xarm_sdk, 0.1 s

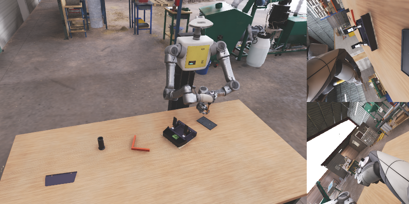R 580 -50 1082, -55 84 1, 84 55 3, 0, tips 22 61 116, 21 38 77, 6 37 76, -9 33 70. L 619 -106 908, 95 22 -24, -23 97 -4, 0, tips 19 -45 122, 20 -56 123, 7 -49 69, -11 -47 61. Base. Camera 1684 -879 1892, -78 24 -58, 27 96 4
right.set_servo_cartesian([580.3, -50.3, 1082.5, 59.7, -88.3, -116.6])
right.set_gripper_position(0)
right.move_thumb(21.9, 61.2, 116.3)
right.move_index(21.0, 38.0, 76.7)
right.move_middle(6.2, 36.7, 76.1)
right.move_ring(-9.5, 33.1, 70.3)
left.set_servo_cartesian([618.9, -105.7, 908.3, -171.6, 76.0, -158.3])
left.set_gripper_position(0)
left.move_thumb(18.8, -45.1, 121.9)
left.move_index(19.7, -55.9, 122.9)
left.move_middle(7.1, -48.6, 68.7)
left.move_ring(-11.5, -46.6, 61.2)
base.move(0.0, 0.0, 0.0)

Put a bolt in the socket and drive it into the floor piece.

right.set_servo_cartesian([580.2, -50.2, 1083.1, 74.4, -88.5, -131.3])
right.move_thumb(23.2, 68.7, 111.9)
right.move_index(22.2, 46.9, 61.7)
right.move_middle(6.7, 45.7, 63.1)
right.move_ring(-10.1, 44.0, 57.7)
left.set_servo_cartesian([619.0, -106.0, 903.2, -171.9, 76.1, -158.5])
left.move_thumb(20.8, -49.1, 120.9)
left.move_index(20.0, -52.8, 121.6)
left.move_middle(7.1, -47.6, 69.7)
left.move_ring(-11.5, -45.6, 62.2)
base.move(0.0, 0.1, 0.0)
